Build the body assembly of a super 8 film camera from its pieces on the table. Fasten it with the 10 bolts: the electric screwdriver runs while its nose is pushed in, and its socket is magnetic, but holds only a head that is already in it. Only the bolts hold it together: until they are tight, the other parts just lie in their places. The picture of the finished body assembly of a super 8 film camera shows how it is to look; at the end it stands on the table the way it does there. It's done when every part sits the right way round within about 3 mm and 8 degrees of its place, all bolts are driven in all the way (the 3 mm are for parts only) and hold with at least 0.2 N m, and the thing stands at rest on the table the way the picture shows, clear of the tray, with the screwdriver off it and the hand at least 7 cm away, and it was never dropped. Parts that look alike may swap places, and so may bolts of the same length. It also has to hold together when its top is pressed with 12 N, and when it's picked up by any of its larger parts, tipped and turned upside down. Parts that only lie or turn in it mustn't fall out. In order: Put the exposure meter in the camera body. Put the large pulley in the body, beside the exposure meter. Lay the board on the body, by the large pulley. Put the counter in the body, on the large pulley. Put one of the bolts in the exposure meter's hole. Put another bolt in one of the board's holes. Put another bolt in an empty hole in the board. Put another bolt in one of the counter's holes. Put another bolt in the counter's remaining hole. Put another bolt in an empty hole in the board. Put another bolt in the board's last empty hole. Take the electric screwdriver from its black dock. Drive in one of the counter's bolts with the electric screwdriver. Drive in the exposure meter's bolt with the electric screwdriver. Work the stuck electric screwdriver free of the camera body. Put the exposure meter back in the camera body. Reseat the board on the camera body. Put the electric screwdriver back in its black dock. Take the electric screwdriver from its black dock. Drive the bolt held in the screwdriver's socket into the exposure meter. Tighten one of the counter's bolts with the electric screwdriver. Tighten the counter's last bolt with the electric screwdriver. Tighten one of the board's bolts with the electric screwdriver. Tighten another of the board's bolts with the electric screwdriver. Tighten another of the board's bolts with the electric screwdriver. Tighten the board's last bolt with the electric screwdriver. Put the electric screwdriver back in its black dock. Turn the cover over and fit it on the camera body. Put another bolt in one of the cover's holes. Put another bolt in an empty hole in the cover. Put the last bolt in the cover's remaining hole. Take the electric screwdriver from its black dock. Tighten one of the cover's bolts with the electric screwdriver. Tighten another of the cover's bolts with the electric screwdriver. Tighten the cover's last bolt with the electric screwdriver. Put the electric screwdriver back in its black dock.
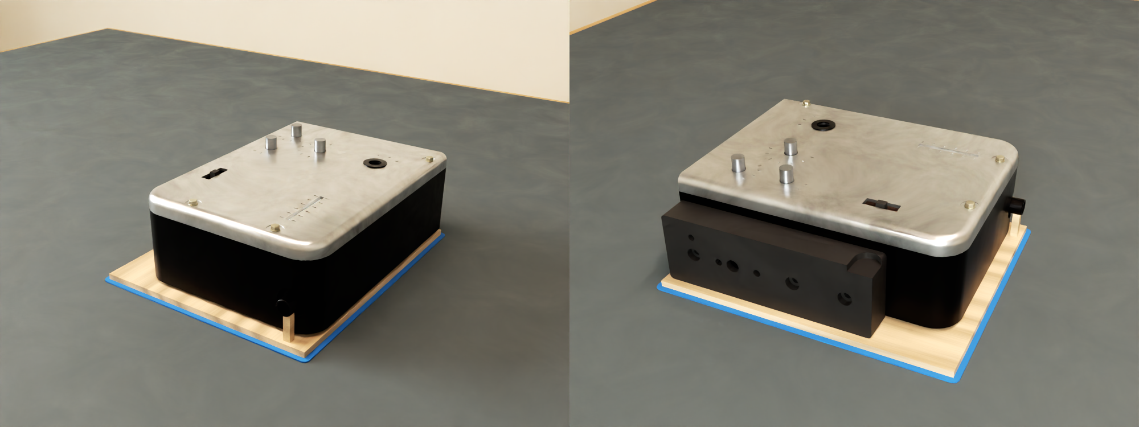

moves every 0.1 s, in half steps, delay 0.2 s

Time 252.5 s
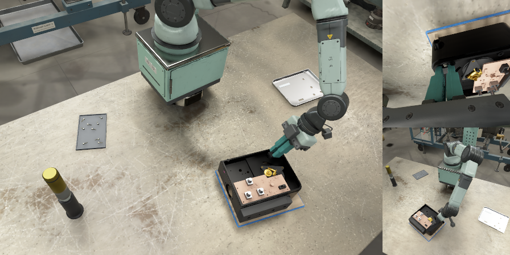C553 R580690369456589487526499404009e581578426

hold
hold
hold
hold
hold
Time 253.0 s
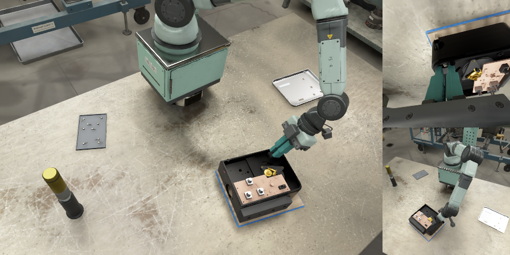C553 R580689369456589487526499404009e581578426

hold
hold
hold
hold
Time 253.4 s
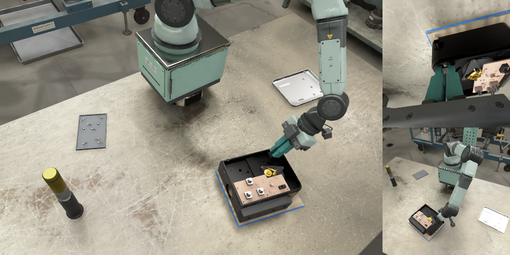C553 R580689369456589487526499404009e581578426

R499496503
R499492503
R499484503
R497476502
R485478495502506496500
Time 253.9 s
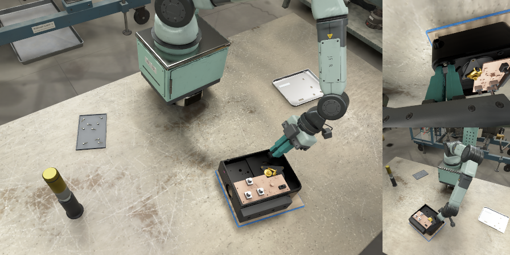C553 R580689369456589487526499404009e580577427

R470486486505514492500
R448488476507524489500
R428488472508532483500
R414488471507538481500
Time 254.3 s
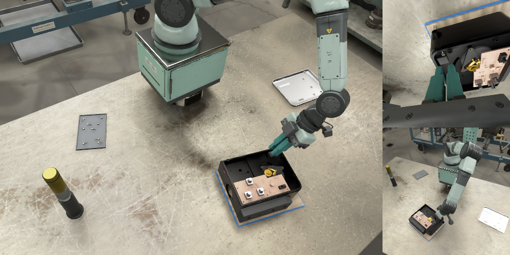C553 R577685368458590491522500402010e578573424

R406486474506542482500
R403486476506544482500
R406490481503544482500
R403492485501544483500
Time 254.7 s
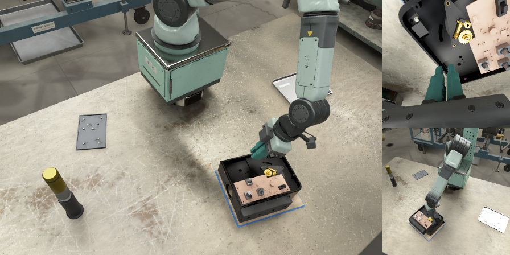C553 R559682362469595506495504400010e566564410

R403494487500546486500
R402494490500548488500
R404496496498548489500
R401496500496550490500
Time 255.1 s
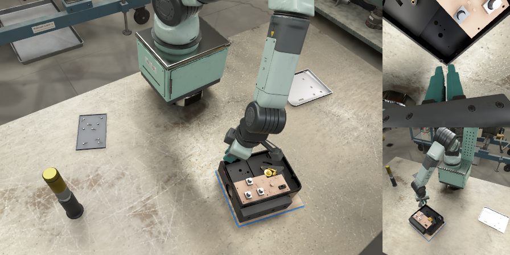C553 R538680358485598515463508408010e550557398

R404496505497550492500
R404498508496552493500
R403500511497554495500
R403502515498554497500
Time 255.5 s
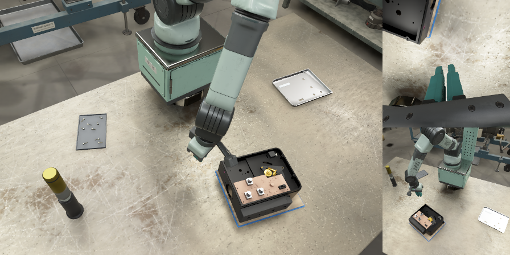C553 R514680359500599516429511431010e530552388

R406502519496554498500
R406504523494556499500
R408506526496558500500
R410508530497560502500
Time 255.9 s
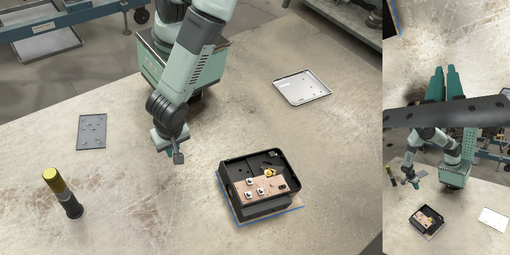C553 R494680362508599511407512464010e515551384

R414508532497558502500e428498493
R413510535498560504500
R416512538498562504500
R418514542499564506500
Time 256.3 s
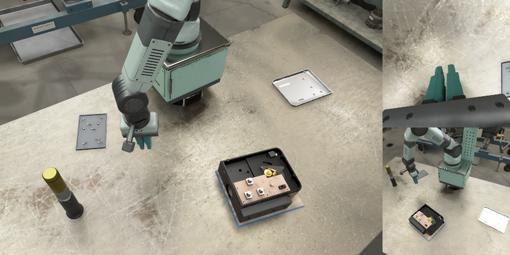C553 R477681368511599505401511502010e503550382

R421514544498564508500
R422516546498564508500
R426518548498566508500
R430520550499568510500
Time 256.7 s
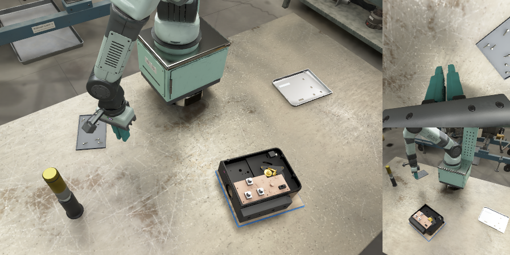C553 R457685378507600498415507553010e486552381

R432520554500570512500
R434520557501572513500
R438520555500570514500
R446520553500566514500
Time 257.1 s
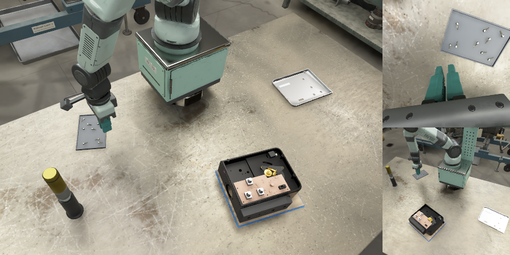C553 R442689389498600496453502588010e474557381

R453520550501560513500
R465516538500546512500
R479510523500530507500
R490508511499516503500
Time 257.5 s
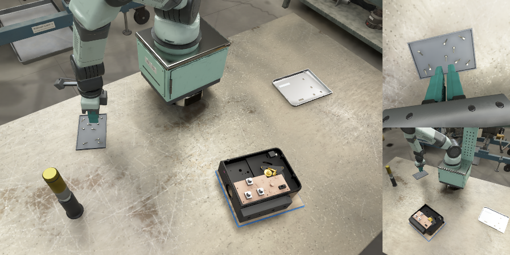C553 R431694400487599500498500600010e468563379

R498510504
R500508500
hold
R500502500
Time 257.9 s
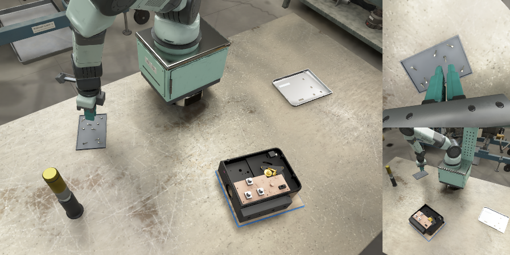C553 R429695402485599501509500600010e467565378

hold
hold
hold
hold
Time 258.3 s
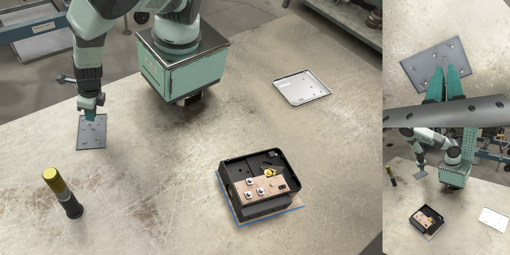C553 R429696402485599501508501600010e467566377

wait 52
R499500498
R494502499
R484506501
R471512502
R466520502
R471526502501498502500
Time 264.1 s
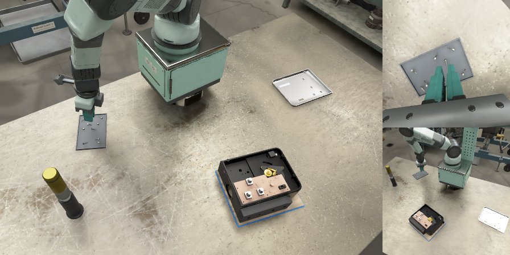C553 R427697402485599501508501600010e466566377

R482528502
R491528501
R498524501
R500516500
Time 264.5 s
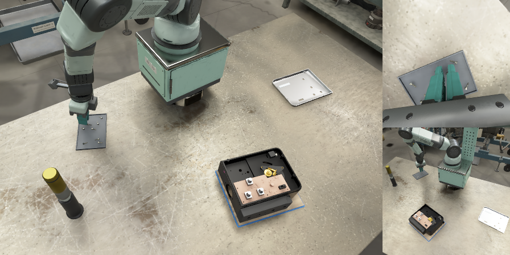C553 R422702402484599501507500600010e461572376

R500510500
hold
R500502500
hold
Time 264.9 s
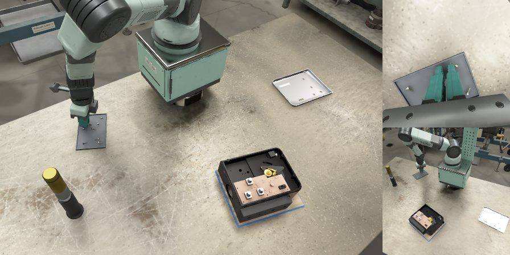C553 R421706402484599501507500600010e461577374

R500500500500500500490
hold
hold
hold
hold
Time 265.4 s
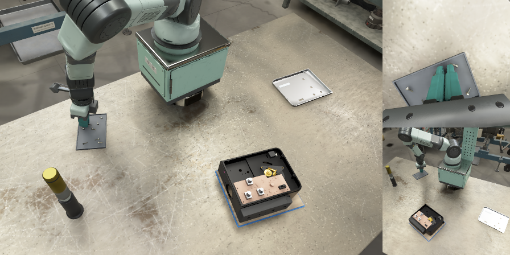C553 R421706402484599501507500600006e461577374

hold
hold
hold
hold
Re483488515
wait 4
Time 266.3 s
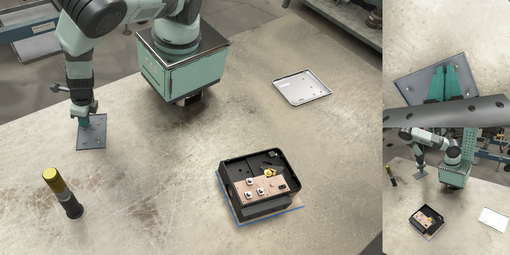C553 R421706402484599501507500600006e459576376

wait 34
R500498500
R500492500
R500486500
R501478497
R506474491503500501500
R516474483507498503500
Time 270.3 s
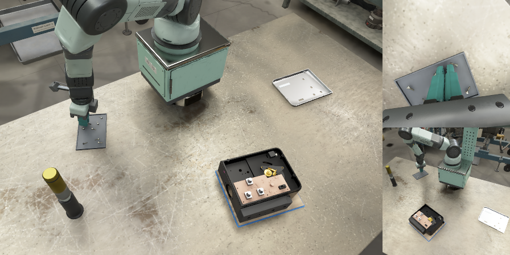C553 R421704402484599501507500600006e459574377

R530472469510494505500
R544466456512492509500
R553462446514490510500
R560460444516488514500
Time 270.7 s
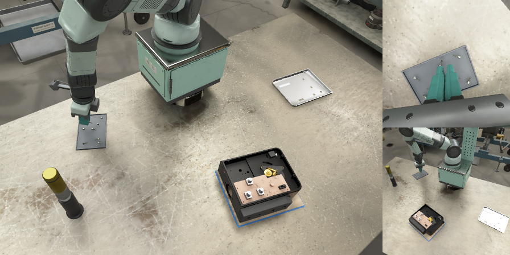C553 R425698398482598505505496600006e464566378

R562460445516488514500
R566464447514490515500
R571464447513490518500
R572468449512488519500
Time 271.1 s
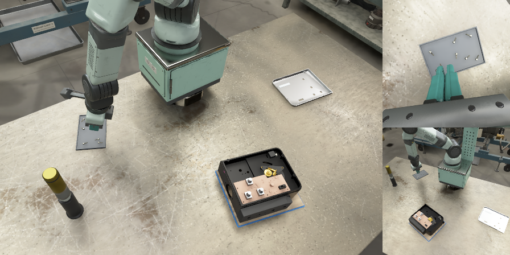C553 R437690387472595513498485599006e478556380

R574470449509488518500
R580472450508488521500
R581474452507486522500
R582476454504486521500
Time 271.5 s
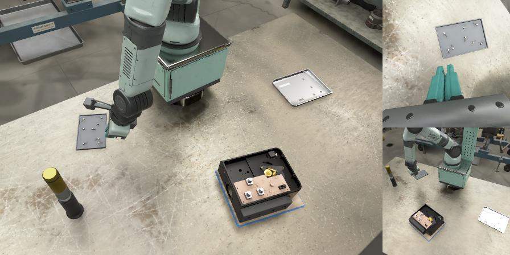C553 R455682374456588518492476597006e498552381

R586476456502486522500
R590478459502486522500
R587482462500486523500e572518502
R590484463499486524500
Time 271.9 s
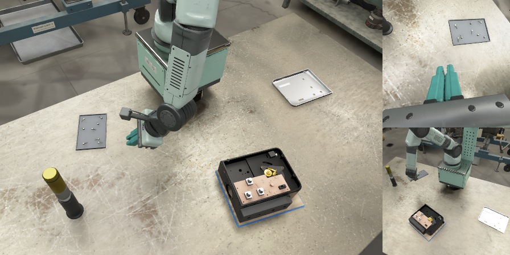C553 R471677366442580516487472595006e511552381

R594486465496486524500
R596490469496484524500
R595492474493484523500
R597494478490484522500
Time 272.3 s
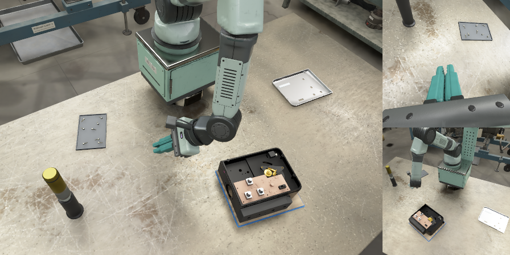C553 R491673358428569508482470594006e528557383

R601496480489482523500
R599498481488482522500
R603498483488480522500
R600500487487480520500
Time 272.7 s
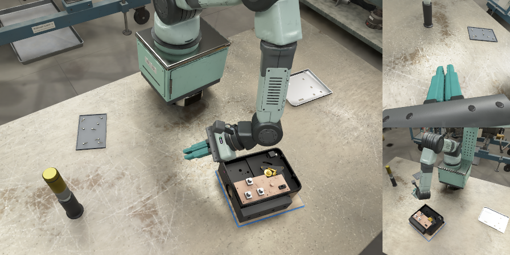C553 R515672352416554493475473593006e549568388

R601502492484480519500
R601506496481480519500
R603508499481480519500
R604508504480478517500
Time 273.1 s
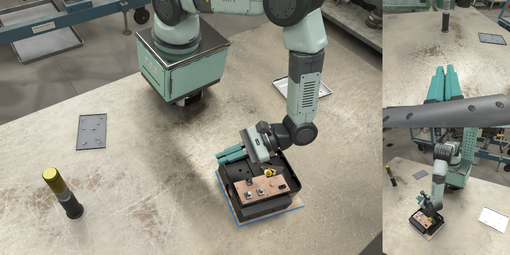C553 R534672350412541477466478591006e561576393

R604510508479476515500
R602514512478476514500
R601516515478478514500
R599518516477476512500
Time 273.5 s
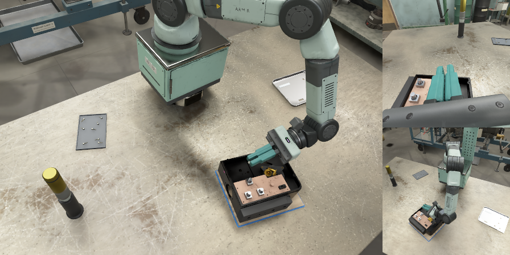C553 R557674351413525458454486588006e575590404

R589518518479478511500
R575518519481480507500
R552516515486486504500
R529516508492492503500
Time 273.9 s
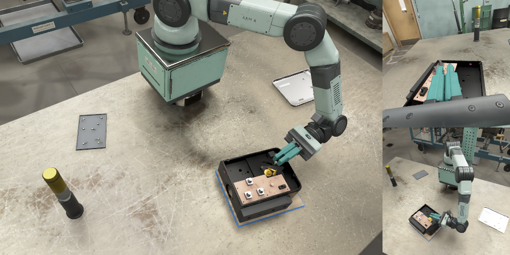C553 R578677355419509442441496581006e584607415

R511520503497496502500
R503522501
R500520500
R500514500
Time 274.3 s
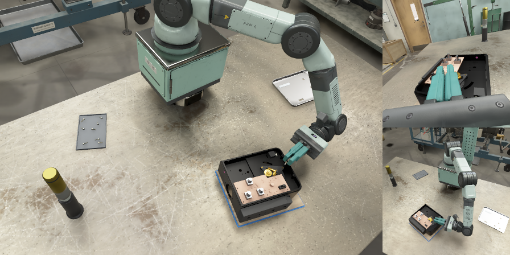C553 R585682357424502436435500576006e585617420

R500508500
hold
hold
hold
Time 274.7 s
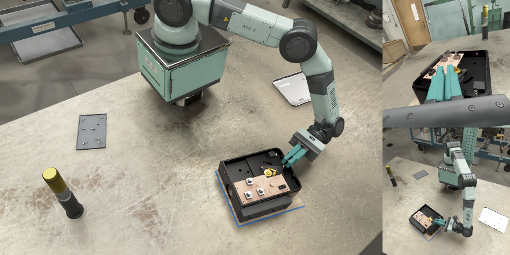C553 R585684357424502435435500576006e585619420

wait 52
R499504498
hold
R498504501
R498504501
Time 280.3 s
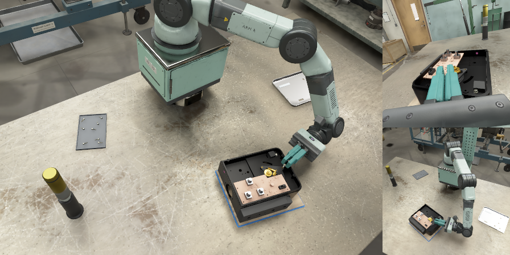C553 R585685357424502435435500576006e585619419

R500504500
hold
R500502500
hold
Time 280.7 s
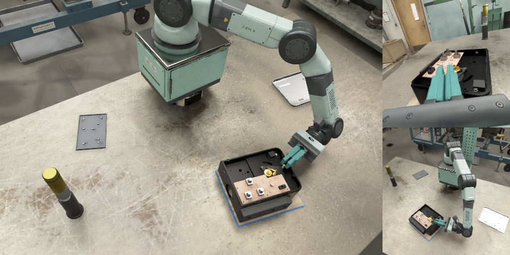C553 R585685357424502435435500576006e585620419

hold
hold
Re496498490
hold
hold
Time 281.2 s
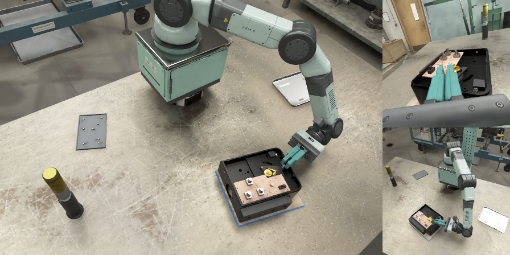C553 R585685357424502435435500576006e585621419

hold
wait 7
R500500500503500501500
hold
R500502500
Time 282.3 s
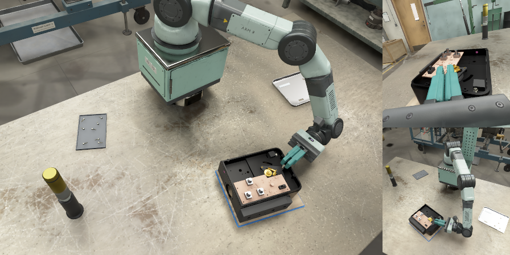C553 R585685357424502435435500576006e585620418

R500504500
R500504500
hold
R500502500
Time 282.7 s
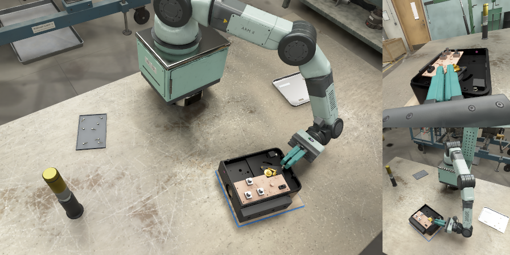C553 R585686357424503436435499576006e584621418

hold
hold
hold
hold
hold
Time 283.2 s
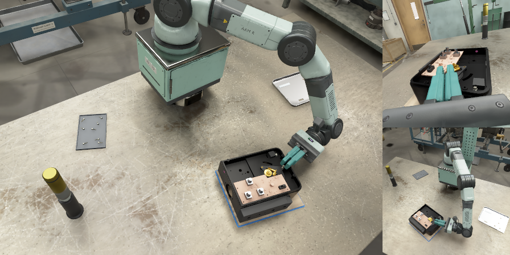C553 R585686357424503435435499576006e584621418

hold
hold
hold
hold
hold
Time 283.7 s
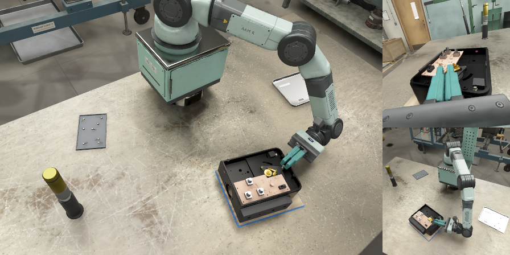C553 R585686357424503435435499576006e584621418

hold
hold
hold
hold
